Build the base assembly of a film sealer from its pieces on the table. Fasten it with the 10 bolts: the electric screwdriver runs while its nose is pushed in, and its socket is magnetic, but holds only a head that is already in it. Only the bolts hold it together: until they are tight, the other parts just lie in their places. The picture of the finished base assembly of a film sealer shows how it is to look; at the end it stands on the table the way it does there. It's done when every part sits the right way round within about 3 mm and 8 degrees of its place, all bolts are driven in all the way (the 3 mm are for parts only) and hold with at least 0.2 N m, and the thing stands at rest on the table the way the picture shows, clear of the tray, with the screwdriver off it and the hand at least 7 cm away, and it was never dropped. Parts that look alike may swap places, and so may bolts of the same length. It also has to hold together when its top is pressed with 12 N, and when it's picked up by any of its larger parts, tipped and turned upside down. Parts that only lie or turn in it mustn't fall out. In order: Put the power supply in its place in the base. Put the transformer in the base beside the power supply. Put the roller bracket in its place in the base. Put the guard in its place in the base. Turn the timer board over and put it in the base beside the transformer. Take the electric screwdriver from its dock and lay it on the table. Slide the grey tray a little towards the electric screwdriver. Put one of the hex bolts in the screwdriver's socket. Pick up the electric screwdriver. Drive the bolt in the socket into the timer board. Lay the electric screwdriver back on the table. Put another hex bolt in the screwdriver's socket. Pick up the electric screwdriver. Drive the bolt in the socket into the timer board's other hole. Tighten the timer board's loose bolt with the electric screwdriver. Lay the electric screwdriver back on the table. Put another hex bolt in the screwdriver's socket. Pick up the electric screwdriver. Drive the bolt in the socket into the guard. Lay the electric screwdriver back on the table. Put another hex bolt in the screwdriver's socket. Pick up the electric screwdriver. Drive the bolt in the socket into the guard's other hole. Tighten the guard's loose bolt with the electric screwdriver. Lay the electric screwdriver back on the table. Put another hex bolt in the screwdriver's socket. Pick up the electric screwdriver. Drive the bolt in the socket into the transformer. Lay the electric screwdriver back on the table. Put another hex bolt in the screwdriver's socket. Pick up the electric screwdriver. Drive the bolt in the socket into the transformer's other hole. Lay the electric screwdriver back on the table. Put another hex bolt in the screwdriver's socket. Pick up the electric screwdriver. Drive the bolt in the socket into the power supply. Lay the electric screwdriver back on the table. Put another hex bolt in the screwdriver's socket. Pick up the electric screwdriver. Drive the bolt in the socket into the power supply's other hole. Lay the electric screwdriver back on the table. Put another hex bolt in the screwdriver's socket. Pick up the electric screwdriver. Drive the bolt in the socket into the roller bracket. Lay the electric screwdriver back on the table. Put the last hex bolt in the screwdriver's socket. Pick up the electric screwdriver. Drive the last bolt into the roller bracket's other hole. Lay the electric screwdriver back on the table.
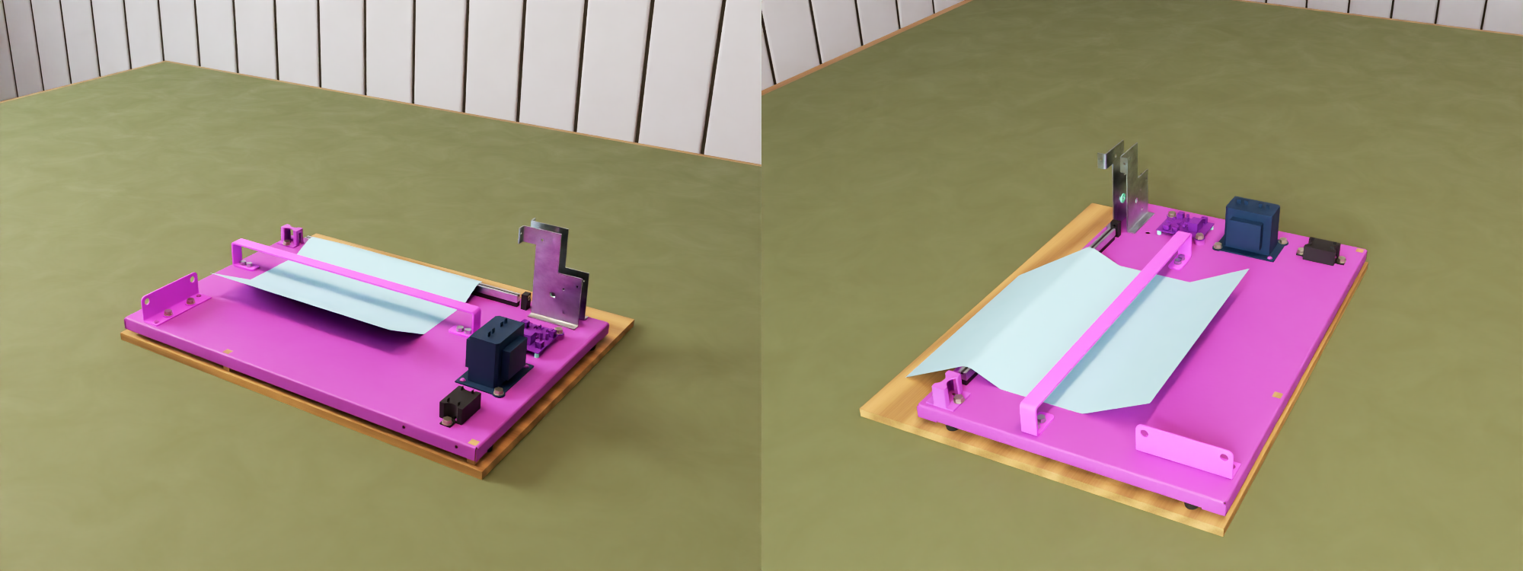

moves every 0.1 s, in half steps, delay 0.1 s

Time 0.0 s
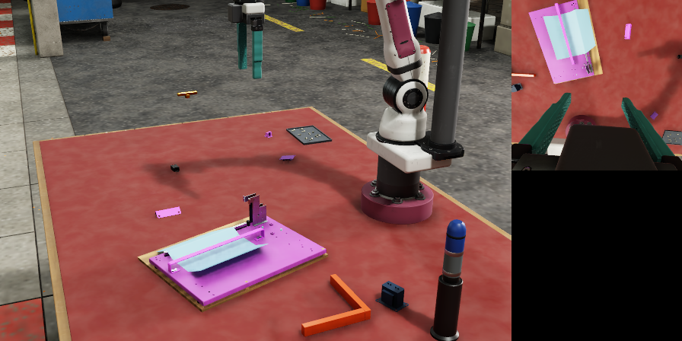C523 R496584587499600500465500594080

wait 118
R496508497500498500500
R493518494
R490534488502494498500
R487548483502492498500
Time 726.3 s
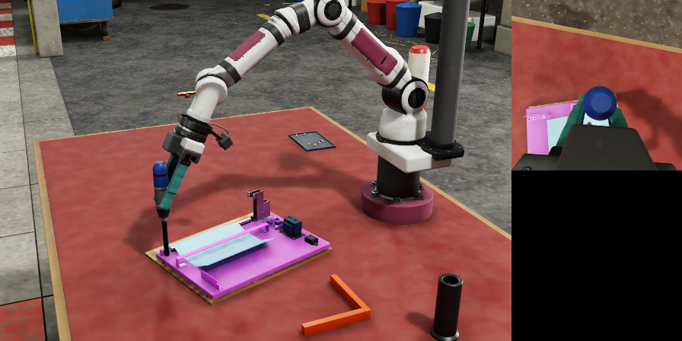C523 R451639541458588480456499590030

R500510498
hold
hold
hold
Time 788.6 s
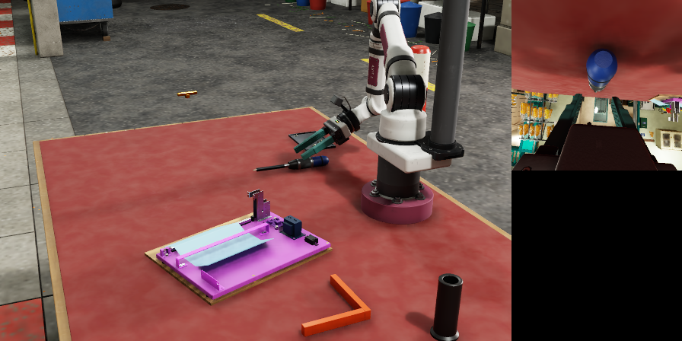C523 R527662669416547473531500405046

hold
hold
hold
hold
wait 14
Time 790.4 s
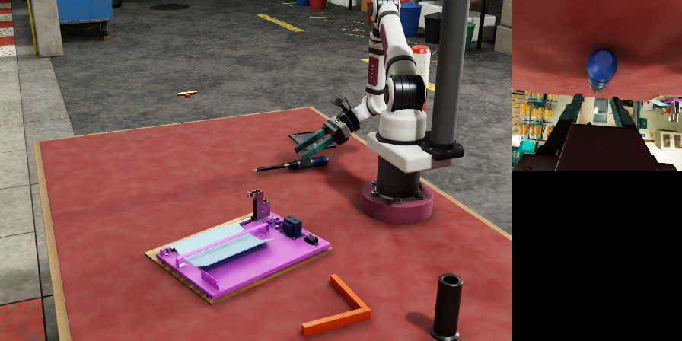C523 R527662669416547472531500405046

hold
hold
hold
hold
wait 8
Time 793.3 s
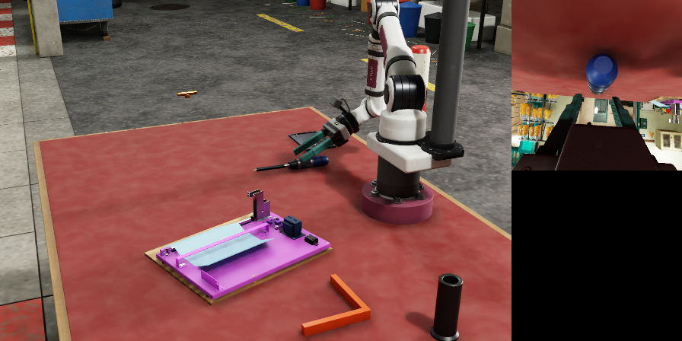C523 R526665669416547472531500405046

R498526498500500500503
R500524498
R500518500502500498496
R500510500
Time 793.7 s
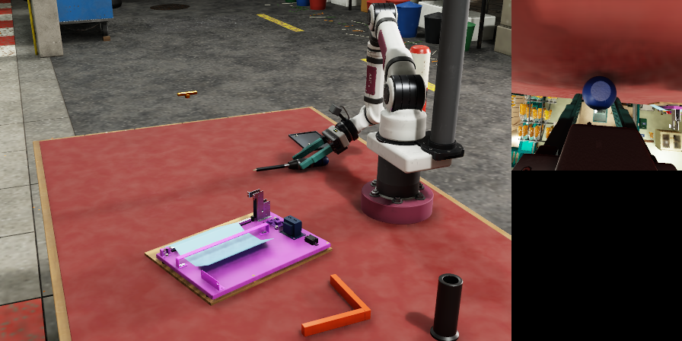C523 R526669668416547472532500405049

R500506500500500500500
hold
hold
R500500500500500500460
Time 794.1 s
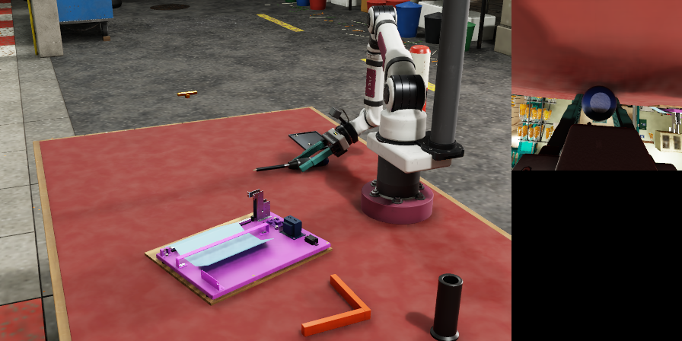C523 R526670668416547472532501405042

R500500500500500500460
R500500498500500500471
hold
hold
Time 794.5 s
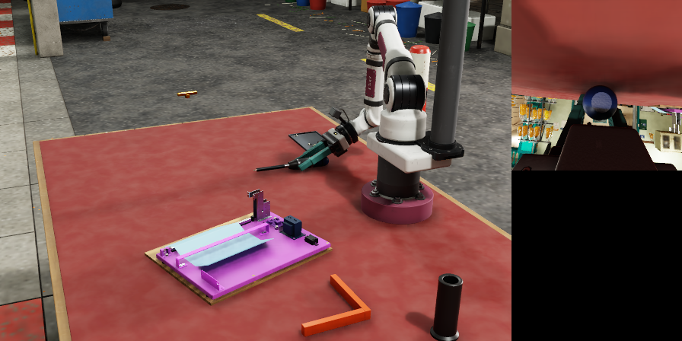C523 R526670668416547473531501405030

R500500500
hold
hold
hold
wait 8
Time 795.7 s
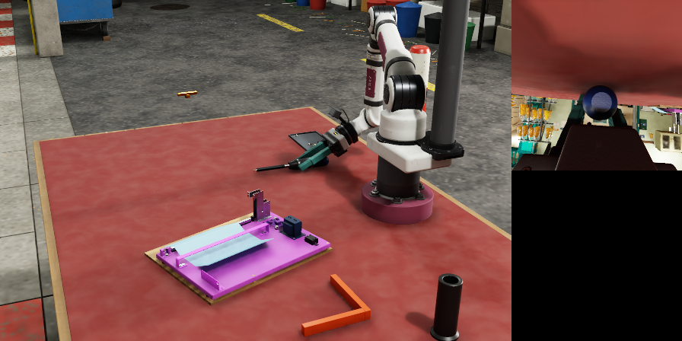C523 R526670668416547472532501405030

hold
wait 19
R500498500
R500494500
R500488500
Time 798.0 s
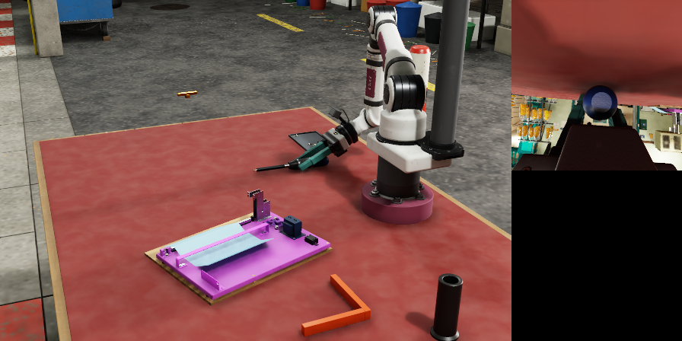C523 R526670668416547472531501405030

R500478500502496500500
R497468495506492501500
R492462488512484502500
R488458479517476506500
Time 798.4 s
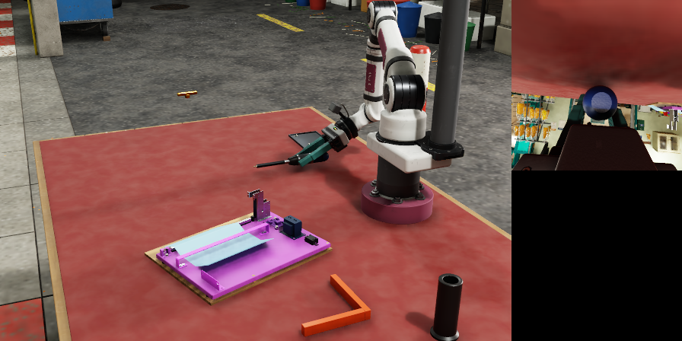C523 R525665668417548471535504407030

R484456468523468507500
R480456459529460510500
R479460455532454513500
R478462450534450515500
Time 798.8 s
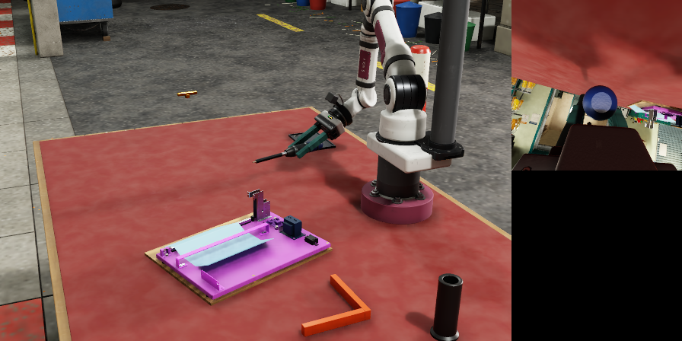C523 R522656660424551459557523421030

R478464447536450516500
R478464447535450517500
R480468447533448519500
R480470447531448519500
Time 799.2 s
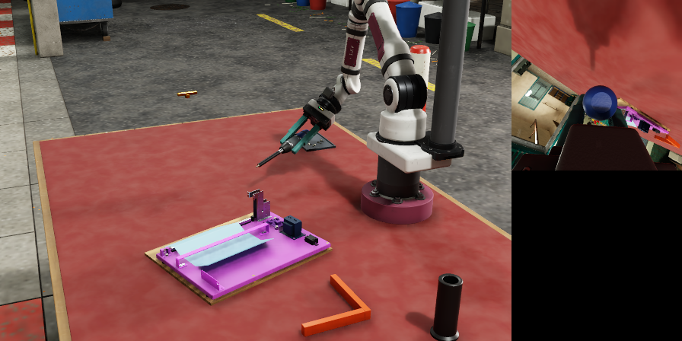C523 R517649649436556447577547456030

R481470445529448520500
R483470445528448522500
R484472448528448524500
R486472450526448524500
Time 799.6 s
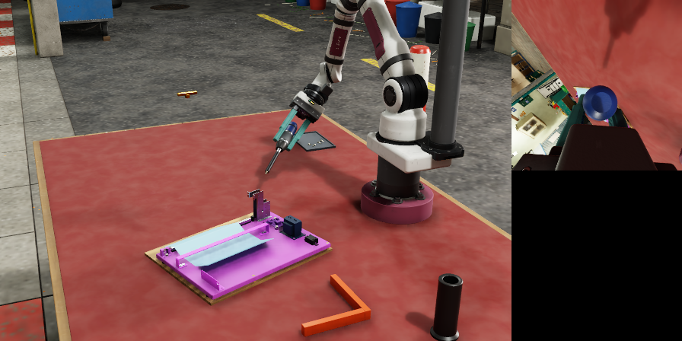C523 R513643637450561438578563499030

R486472450526448524500
R486472450525448526500
R487474446523448527500
R491474445521448527500
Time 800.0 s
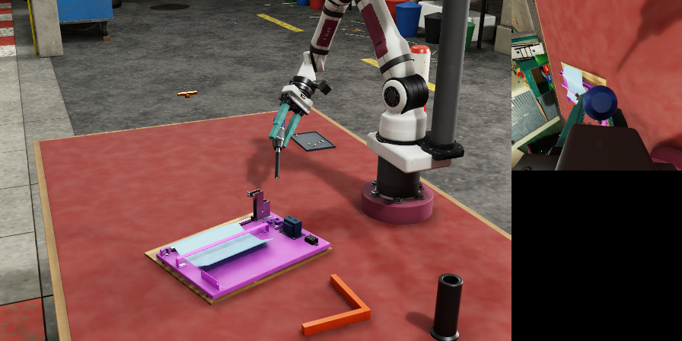C523 R510637627464566434559571539030

R493474445519448526500
R493478445519446526500
R489480443519446528500
R491482443516446530500
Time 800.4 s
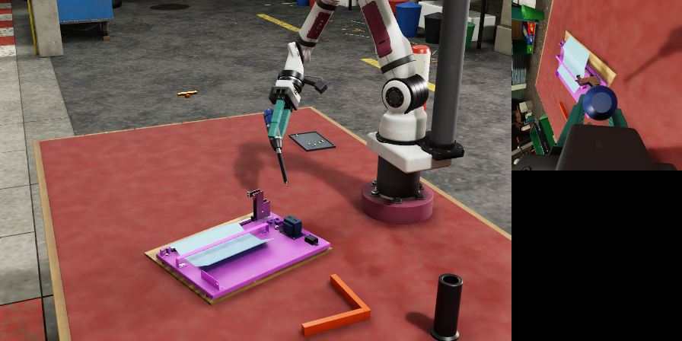C523 R509633615477571434524570567030

R498482442514446530500
R499480445515446528500
R499480447515446528500
R499480447512446529500
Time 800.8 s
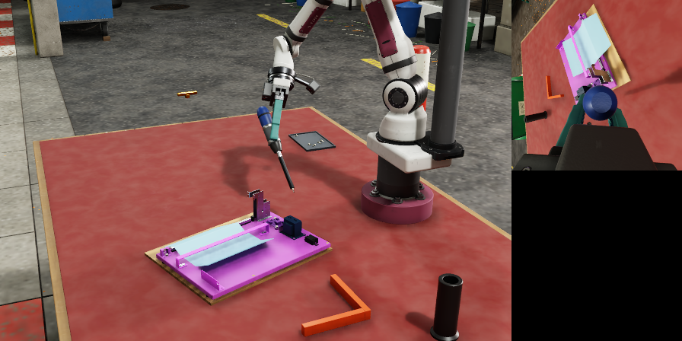C523 R508629601490577437475559577030

R501482447510446529500
R501484447510444529500
R503486445508444530500
R503486445508444530500
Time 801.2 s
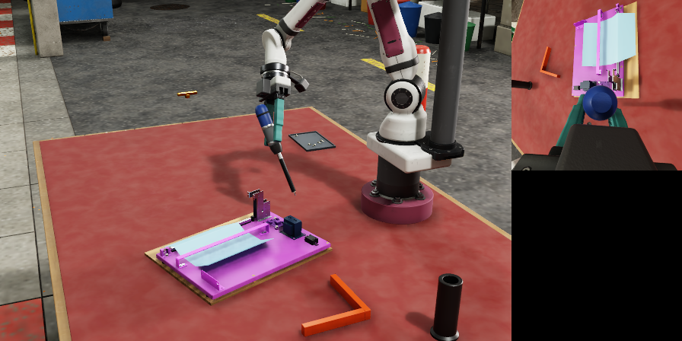C523 R508626591497581441440546566030

R503488445508444528500
R501490447507444528500
R503490447504444529500
R505492448504446529500
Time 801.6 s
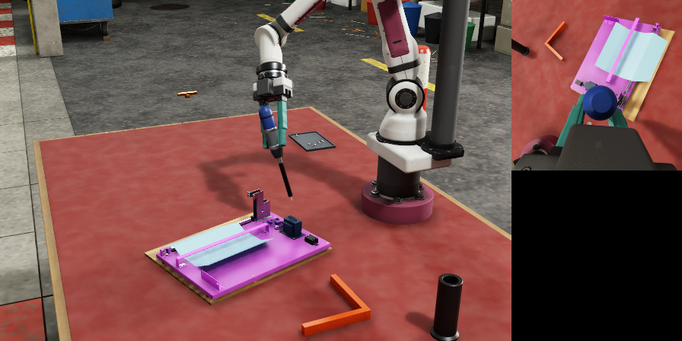C523 R509624580503585447411526536030

R506494450505446527500
R507498455503450525500
R504508460502458521500
R503518468501468515500
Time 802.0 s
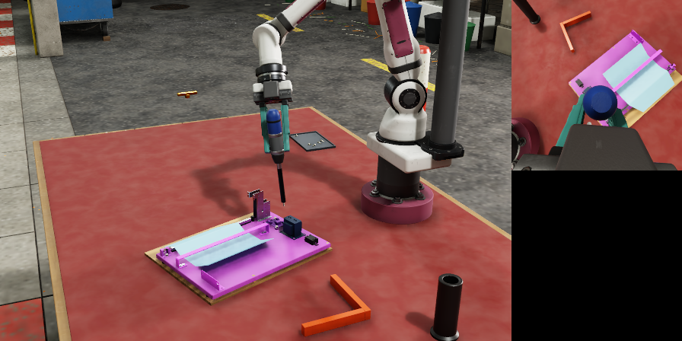C523 R511624569506588453400505498030

R501526478500476510500
R500528488500486508500
R501528496
R500522500
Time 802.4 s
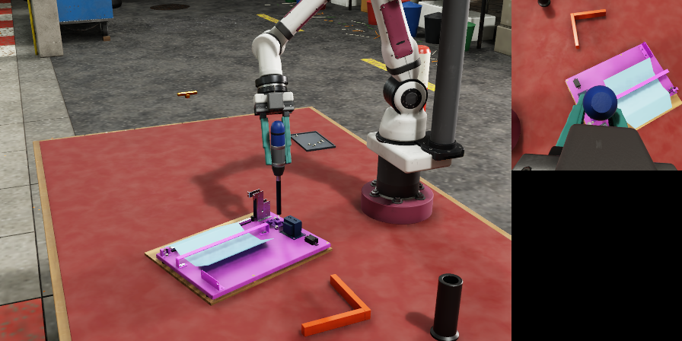C523 R511629566506589454401499486030

R498516500
R500508500
R500502500
hold
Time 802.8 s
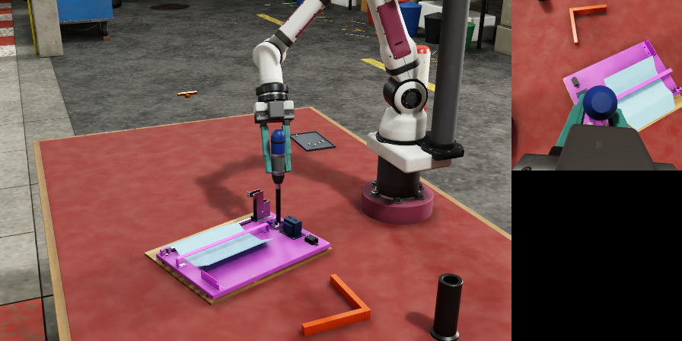C523 R511632566506588454401499486030

hold
hold
hold
hold
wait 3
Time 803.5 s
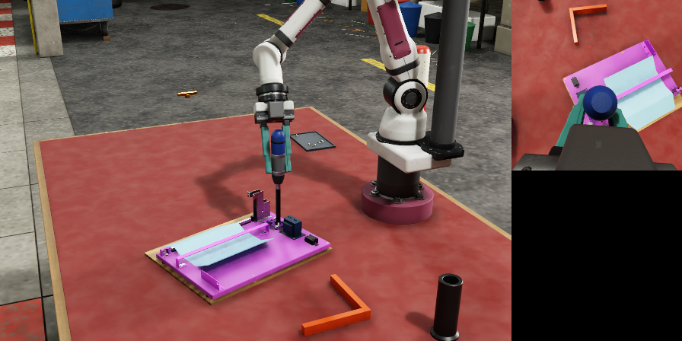C523 R511632566506589454401499486030

hold
hold
hold
hold
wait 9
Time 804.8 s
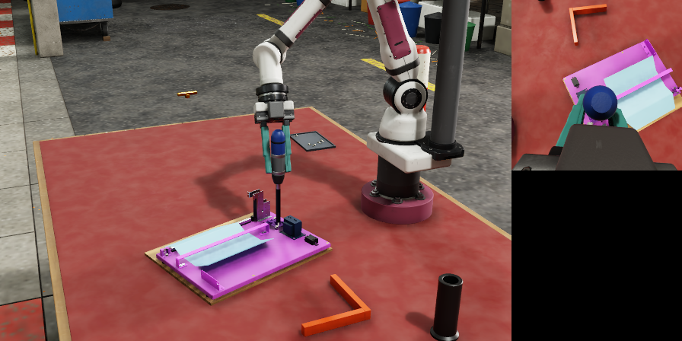C523 R511632566506589454401499486030

hold
hold
hold
hold
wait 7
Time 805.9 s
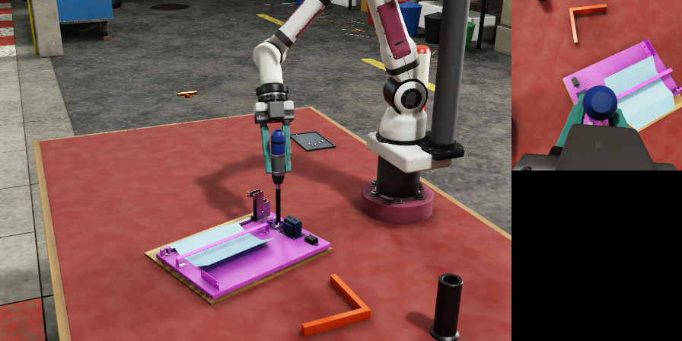C523 R511632566506589454401499486030

hold
hold
hold
hold
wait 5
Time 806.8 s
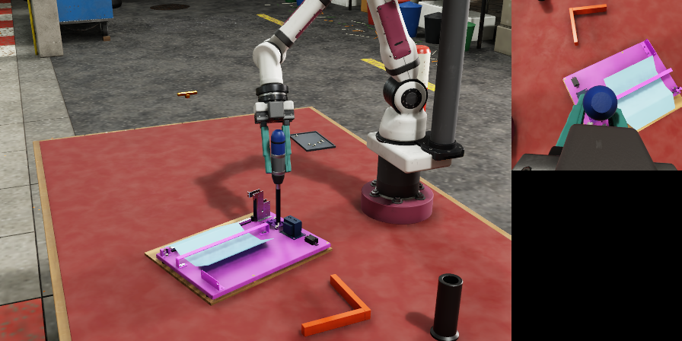C523 R511632566506589454401499486030

hold
hold
hold
hold
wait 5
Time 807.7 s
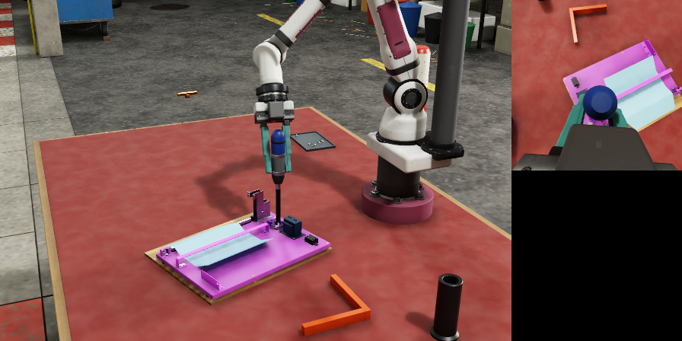C523 R511632566506589454401499486030

hold
hold
hold
hold
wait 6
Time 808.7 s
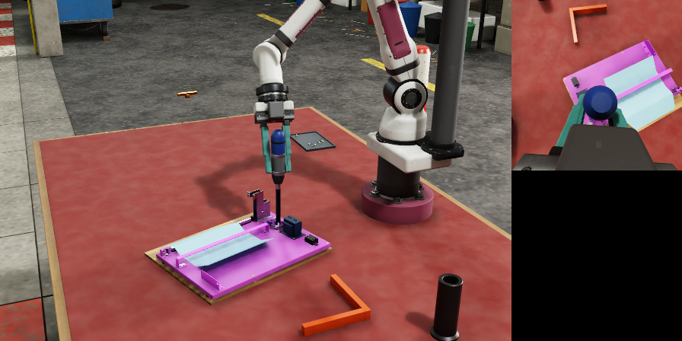C523 R511632566506589454401499486030

hold
hold
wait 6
R502502500
R506506499
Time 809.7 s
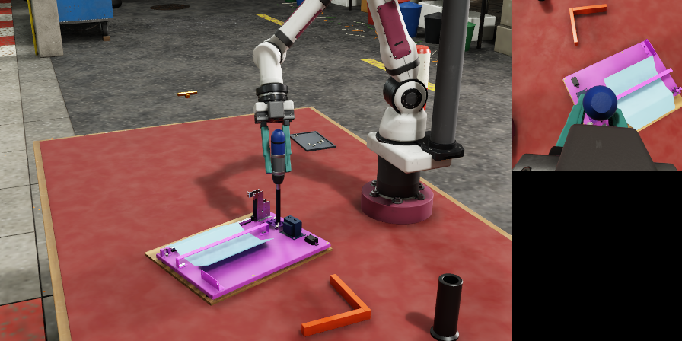C523 R511632566506589454401499486030

R506510499
R506512499
R504510499
R502506500
